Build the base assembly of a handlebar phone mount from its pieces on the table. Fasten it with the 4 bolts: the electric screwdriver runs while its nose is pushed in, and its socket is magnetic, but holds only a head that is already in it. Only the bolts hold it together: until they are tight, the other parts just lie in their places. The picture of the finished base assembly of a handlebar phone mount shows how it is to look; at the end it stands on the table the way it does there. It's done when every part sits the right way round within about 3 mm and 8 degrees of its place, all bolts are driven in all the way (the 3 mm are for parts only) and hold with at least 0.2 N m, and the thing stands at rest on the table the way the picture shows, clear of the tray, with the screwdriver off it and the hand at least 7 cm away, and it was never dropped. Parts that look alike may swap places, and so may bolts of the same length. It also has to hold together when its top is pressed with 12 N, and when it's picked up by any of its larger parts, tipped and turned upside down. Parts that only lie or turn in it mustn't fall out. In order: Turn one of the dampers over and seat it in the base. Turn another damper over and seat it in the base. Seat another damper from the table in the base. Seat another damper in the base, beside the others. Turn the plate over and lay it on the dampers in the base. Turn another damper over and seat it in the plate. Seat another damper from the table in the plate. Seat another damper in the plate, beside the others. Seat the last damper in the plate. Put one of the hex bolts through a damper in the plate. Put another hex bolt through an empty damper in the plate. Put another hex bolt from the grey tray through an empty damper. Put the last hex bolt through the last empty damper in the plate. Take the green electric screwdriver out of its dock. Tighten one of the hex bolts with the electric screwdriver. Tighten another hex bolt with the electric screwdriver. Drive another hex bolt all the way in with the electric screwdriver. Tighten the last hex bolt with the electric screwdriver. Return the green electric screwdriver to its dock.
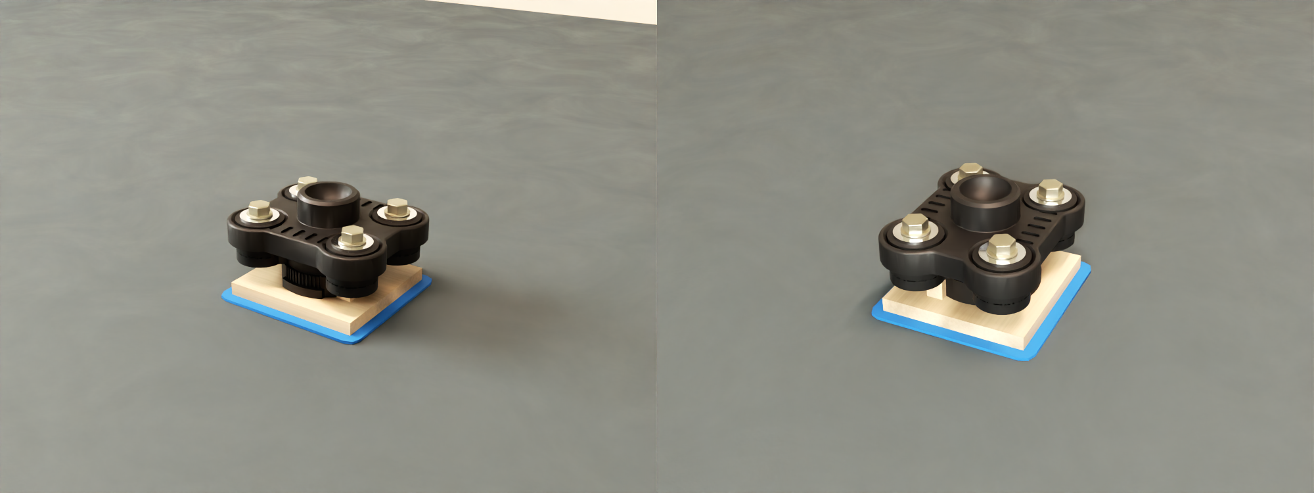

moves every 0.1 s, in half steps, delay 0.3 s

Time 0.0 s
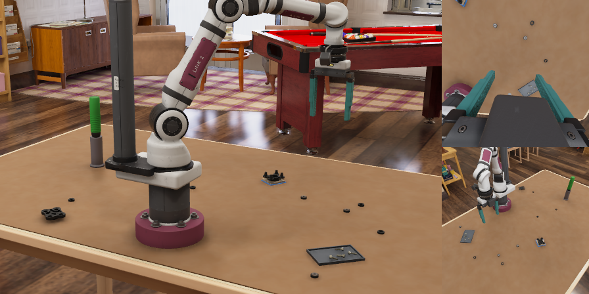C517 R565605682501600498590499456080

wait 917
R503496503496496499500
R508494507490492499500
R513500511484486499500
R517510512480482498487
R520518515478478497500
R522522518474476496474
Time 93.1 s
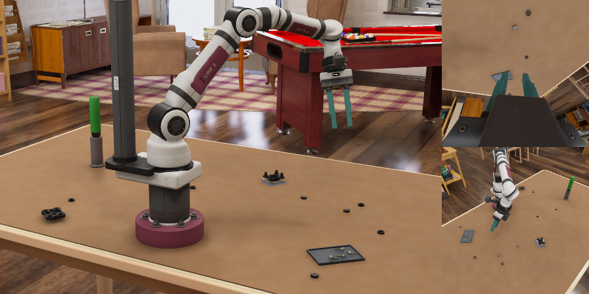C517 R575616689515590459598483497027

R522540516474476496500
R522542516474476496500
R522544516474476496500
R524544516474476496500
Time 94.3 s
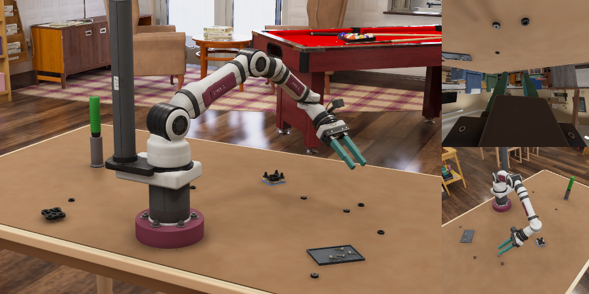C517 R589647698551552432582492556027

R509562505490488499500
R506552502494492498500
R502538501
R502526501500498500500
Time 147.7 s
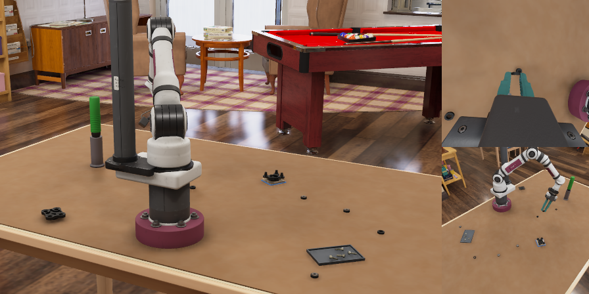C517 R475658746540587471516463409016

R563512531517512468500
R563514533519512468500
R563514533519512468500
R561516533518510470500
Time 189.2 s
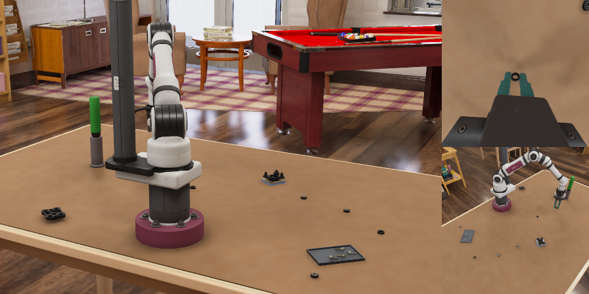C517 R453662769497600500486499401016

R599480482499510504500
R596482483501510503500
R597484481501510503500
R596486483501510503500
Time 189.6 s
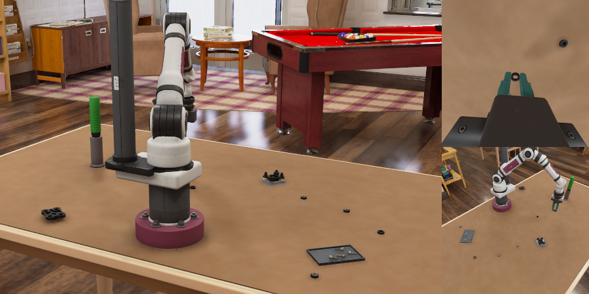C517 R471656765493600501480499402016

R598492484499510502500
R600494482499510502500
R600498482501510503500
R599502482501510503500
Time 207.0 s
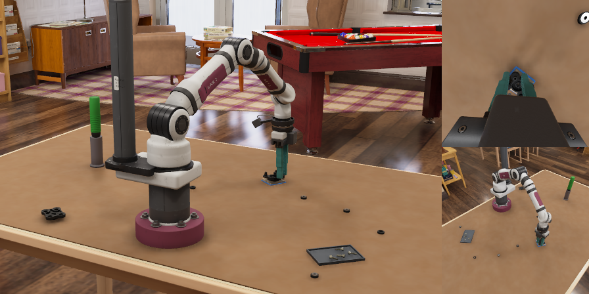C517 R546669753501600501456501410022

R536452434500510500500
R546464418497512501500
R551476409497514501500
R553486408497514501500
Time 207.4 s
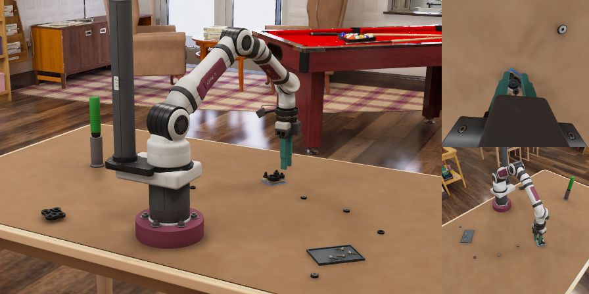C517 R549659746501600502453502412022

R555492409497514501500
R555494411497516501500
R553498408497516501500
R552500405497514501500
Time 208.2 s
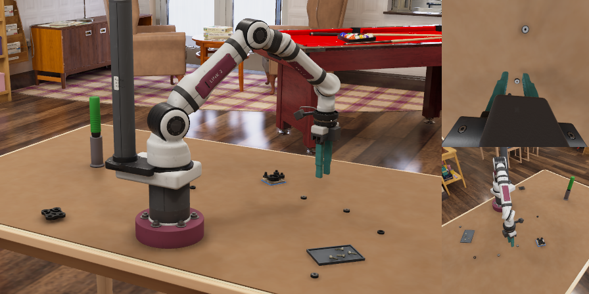C517 R572654707499600502435501424027

R551512409498514499500
R550516411498514499500
R551520409498514499500
R551522409498514499500
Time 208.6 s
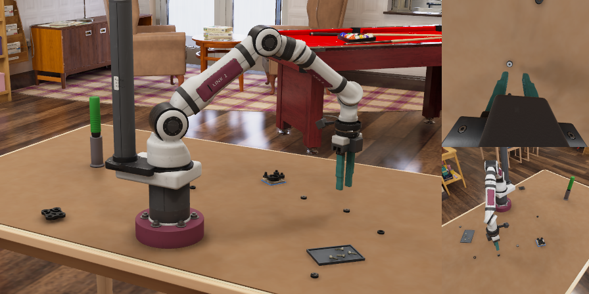C517 R584656687498600501428499431027

R544528418498514499500
R536534428498512499500
R531538443498510499500
R524538457
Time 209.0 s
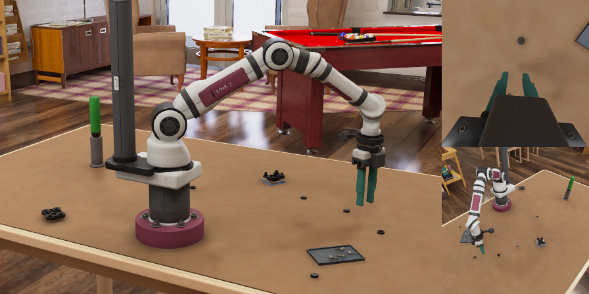C517 R594660668498600501421499439027

R515534473499504497500
R510526489
R506514496
hold
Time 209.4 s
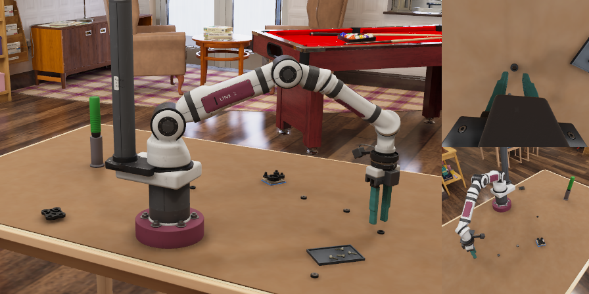C517 R600668657497600501417498444027

hold
hold
hold
hold
hold
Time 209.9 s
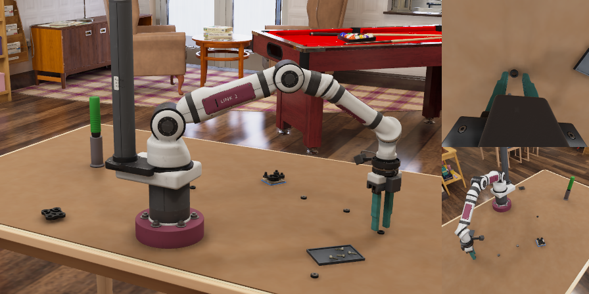C517 R601670656498600500417499445027

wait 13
R501504503
R503512503
R504516501
R502512501
R502508501
R500504500
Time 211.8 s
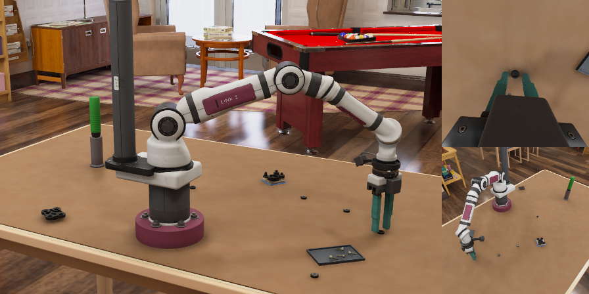C517 R601672656498600500417498445027

hold
hold
hold
hold
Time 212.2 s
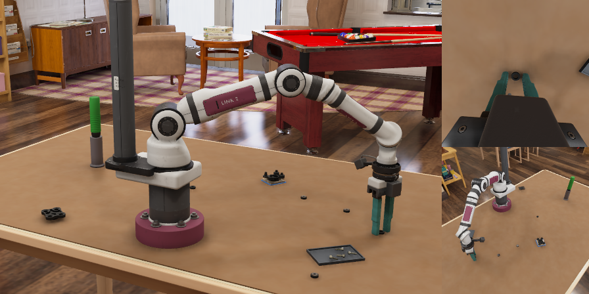C517 R601674656498600500417499445027

hold
hold
R500500500500500500473
hold
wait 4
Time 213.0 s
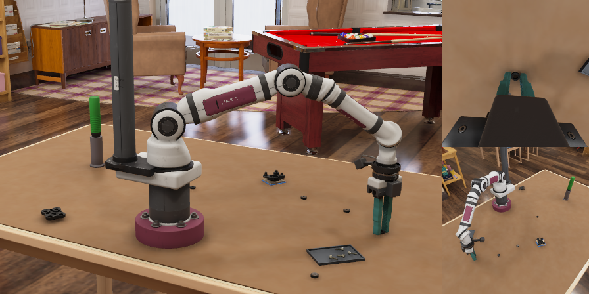C517 R601674656498600500417499445017

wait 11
R500498500
R499486502
R496470507
R484456524500504500500
R469448543502508501500
R457450560504512501500
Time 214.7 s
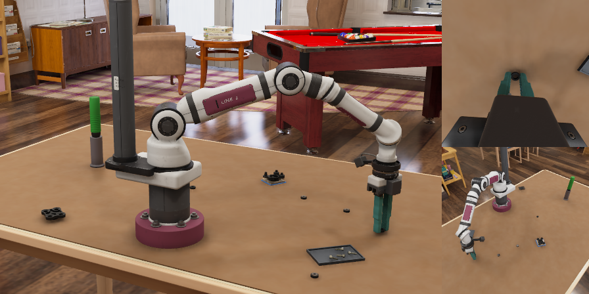C517 R601671656498600500417499445016

R450458570506514502500
R445466577506514502500
R444470581506514502500
R443476584506516502500
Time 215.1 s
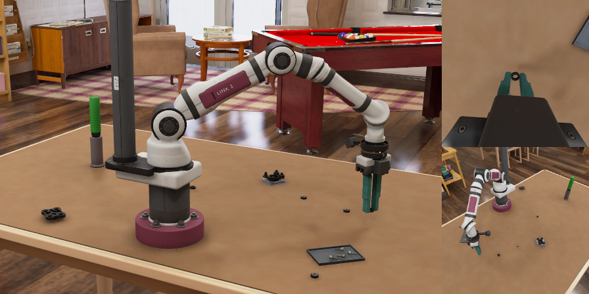C517 R594661666500600502413500450016

R443482584506516502500
R442486586508516502500
R442490588507514504500
R440494588505516504500
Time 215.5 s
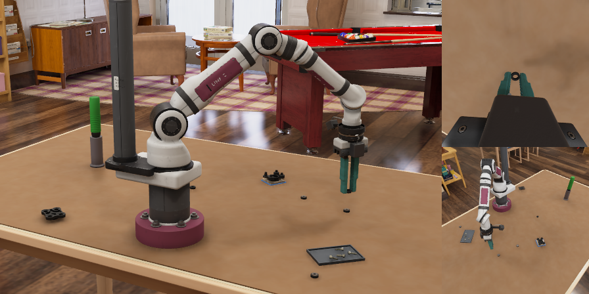C517 R582655683500600505408502460016

R440494586506516502500
R440496586508516502500
R440496588508516502500
R439500585508516502500
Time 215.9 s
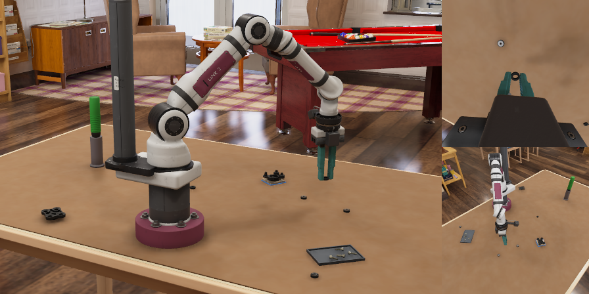C517 R570653701500600508404502471016

R439502585507516504500
R440504588507514504500
R441506590505516504500
R442510588506516502500
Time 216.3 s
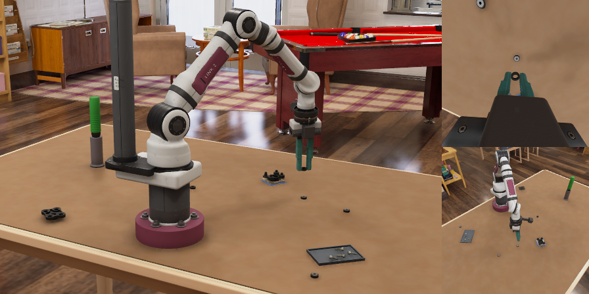C517 R557653719501599512402503483016

R440516586508514502500
R445522579507514504500
R454524569505512504500
R464530553505510504500
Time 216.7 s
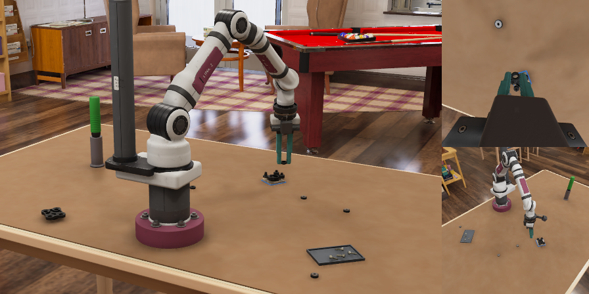C517 R544654737501599515400502494016

R473534537504508501500
R484532522
R495526509
R499516502502500501500
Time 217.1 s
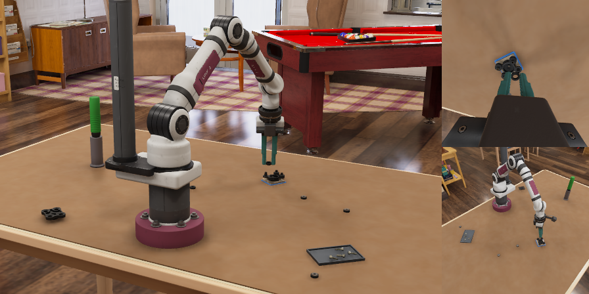C517 R535660750500598518400499503016

hold
hold
hold
hold
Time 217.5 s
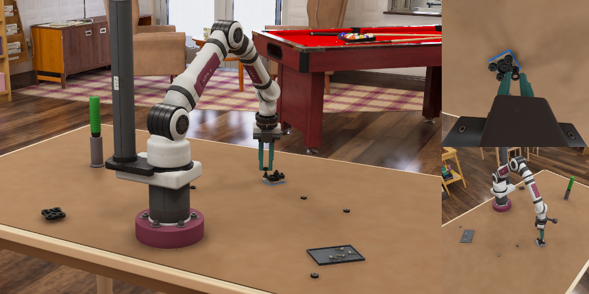C517 R534665752500598519400499504016

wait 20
R500502500
R501508498
R501512498
R501516498
R500516500
R500514500
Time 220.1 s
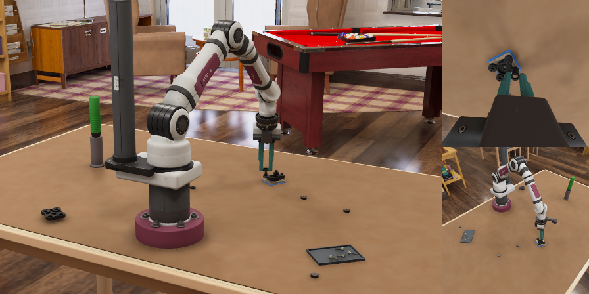C517 R534666752500598519400499504016

R500508500
R498506499
hold
hold
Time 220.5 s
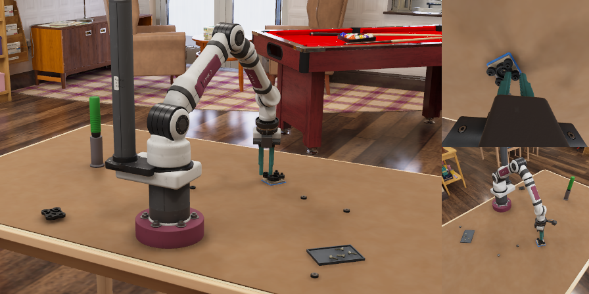C517 R534669751500598519400499504016

R500504500497500501500
R499504502
R499504502493500502500
R501504503488500504500
R501506504485500506500
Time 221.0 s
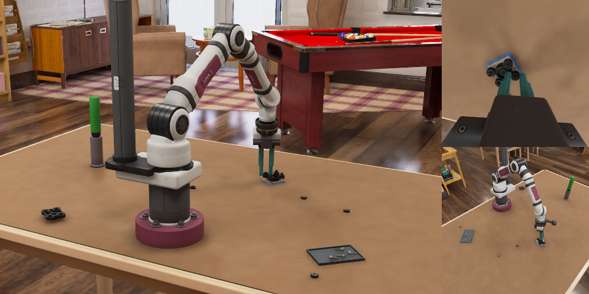C517 R534669751500598518400499504016

R501506504484500505500
R501506503486500504500
R501508503493500502500
R500508500497500501500
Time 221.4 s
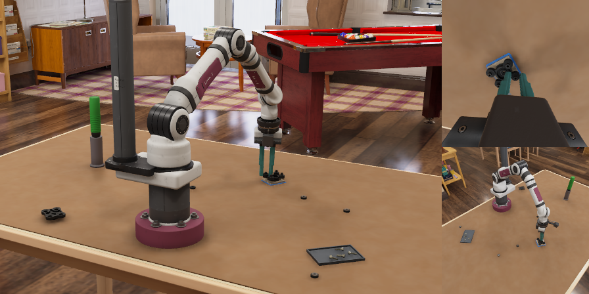C517 R534669752497600509400496504016

R501508498
R501506498
R498506499
R498504499
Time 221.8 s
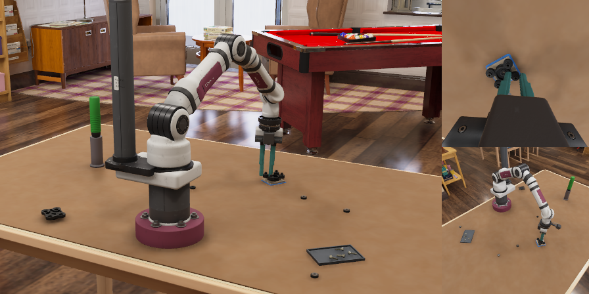C517 R534669752494600501400494505016

R500504500
hold
hold
hold
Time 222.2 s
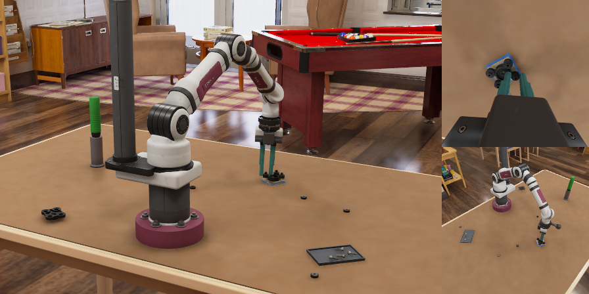C517 R534669752494600501400494504016

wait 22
R500502500
R500500500500500500515
R500500500500500500507
hold
hold
hold
hold
hold
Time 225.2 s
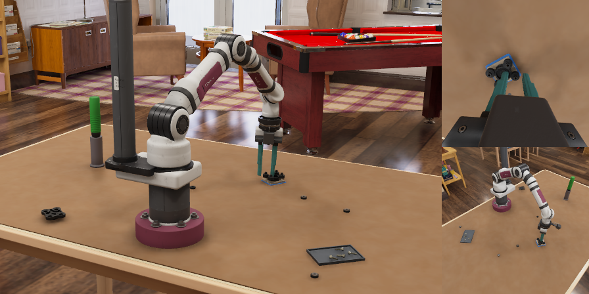C517 R534669752494600501400494504024

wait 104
R500498500
R500486500
R496470501499500502500
R475458498499502508500
R448452498497504516512
R424458494494506523500
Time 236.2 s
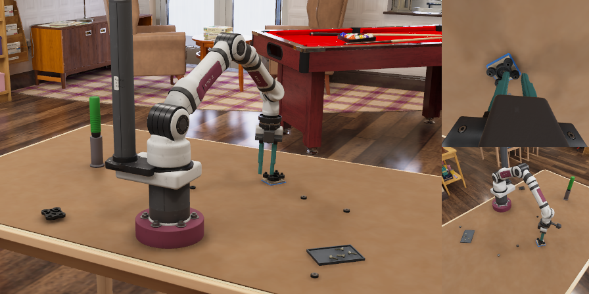C517 R534667752494600501400494505023

R409470489491508529525
R402478485488508530500
R399482482488510532520
R399486475486512531500
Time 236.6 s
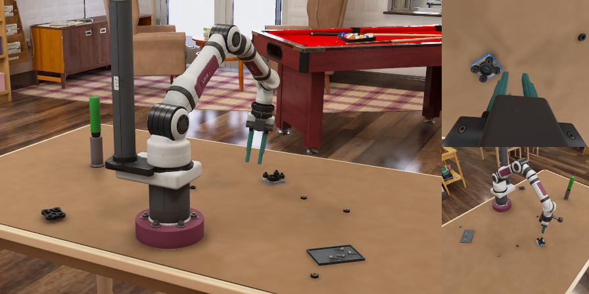C517 R522658751482598499402482508033

R400488471482510528513
R401490470481510525500
R403492468480512523500
R402492466479514520500
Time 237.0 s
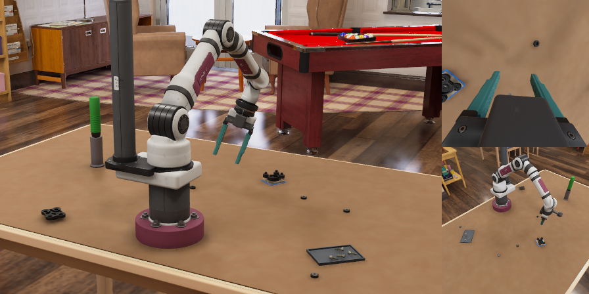C517 R501655746462592492409464518067

R401494461479512520500
R404496458477512518500
R405498456476514515500
R408500453477514513500
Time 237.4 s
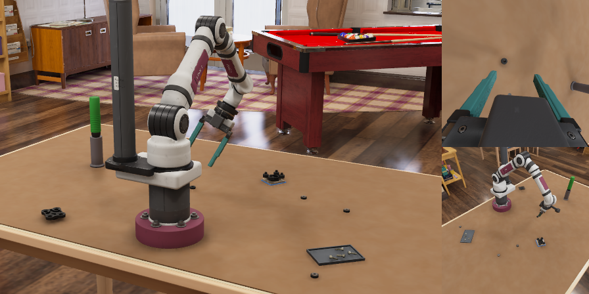C517 R480654739448584484417455532073

R410502447477512512500
R411506445476512509500
R411506445475512506500
R413506444475514505500
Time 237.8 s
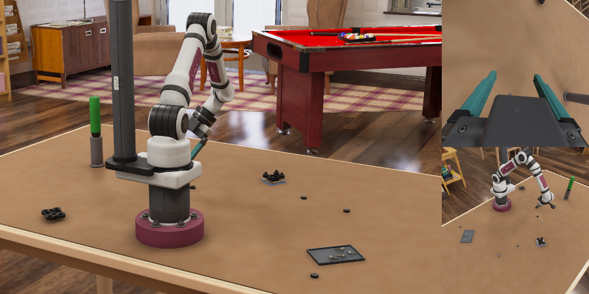C517 R457654727437574476426454549073

R416506441478514503500
R419508440478512503500
R419508438477512501500
R421508434477512499500
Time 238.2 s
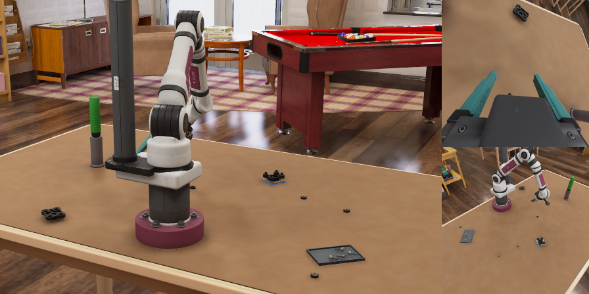C517 R441655717433568470432460562073

R421508432480512498500
R424512431480512496500
R426514430481512494500
R426514430481512494500
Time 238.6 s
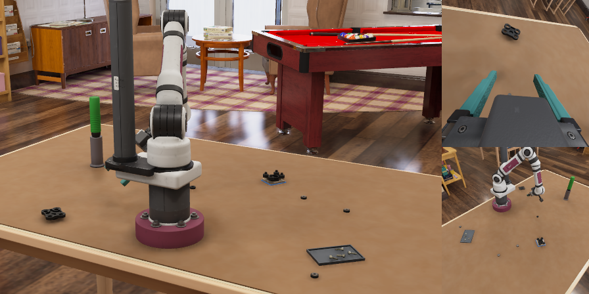C517 R423656703431563466438472573073

R429514428481512494500
R436516433484512493500
R442522439487510494500
R454526449489508494500
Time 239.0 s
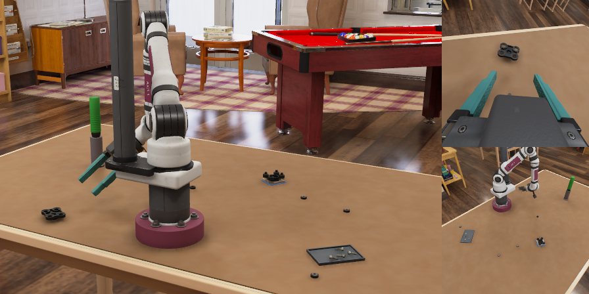C517 R407659688431562463443485581073

R466526462491506495500
R478524476
R487522487498502499500
R494514494
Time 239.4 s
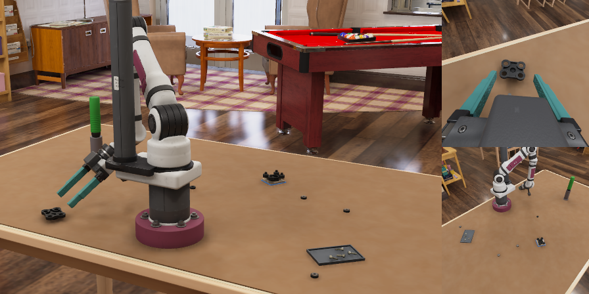C517 R395664676432562462448496586073

hold
hold
hold
hold
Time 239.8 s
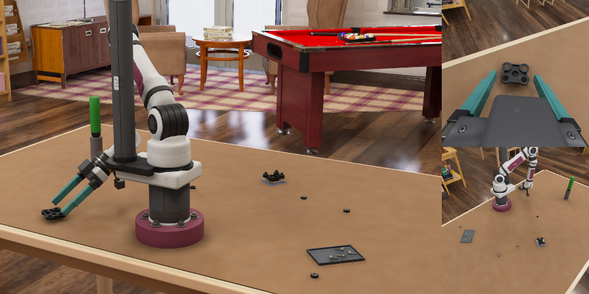C517 R392667674432562462449498586073

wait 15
R500502500
R500508500
R499514502500502500500
R499516502
R500514500
R500508500
